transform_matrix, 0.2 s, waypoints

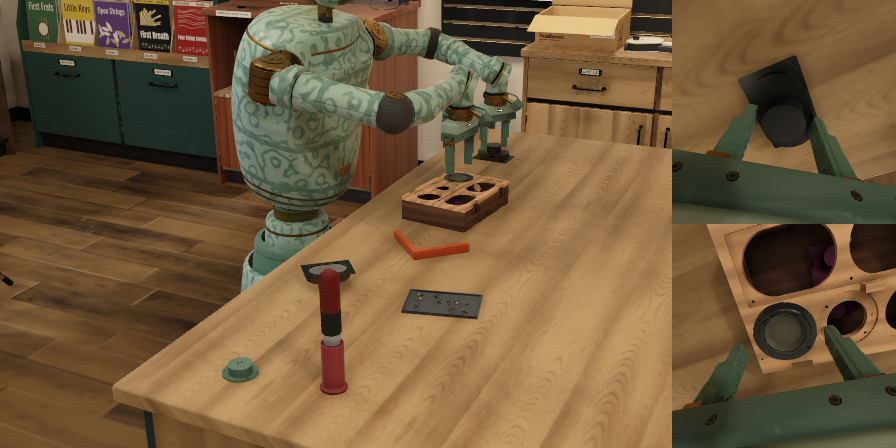R 455 58 94, 0 0 -100, -13 -99 0, 82. L 422 410 41, -1 0 -100, -62 -79 0, 56. Base. Camera 1281 -2056 855, -45 81 -38, 88 48 -3
right matrix: 0.992 -0.130 -0.002 0.455 -0.130 -0.992 0.000 0.058 -0.002 0.000 -1.000 0.094; gripper: 0.082
left matrix: 0.788 -0.616 -0.006 0.422 -0.616 -0.788 0.002 0.410 -0.006 0.002 -1.000 0.041; gripper: 0.056
base: 0.000 0.000 0.000

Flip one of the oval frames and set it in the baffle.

right matrix: 0.992 -0.130 -0.001 0.455 -0.130 -0.992 0.001 0.058 -0.001 -0.001 -1.000 0.094
left matrix: 0.788 -0.615 0.006 0.422 -0.615 -0.788 0.005 0.410 0.002 -0.007 -1.000 0.038
base: 0.000 -0.001 0.000
